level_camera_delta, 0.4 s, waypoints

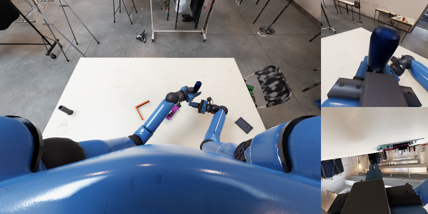R 237 749 404, -86 31 42, -44 0 -90, 3. L 246 598 421, 81 34 47, 50 0 -86, 35. Base. Head 0 63. Camera 821, 0 89 45, 100 0 0

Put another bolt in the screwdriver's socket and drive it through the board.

R500500500500500500501 L499507502500500500465 B501501500 E501500
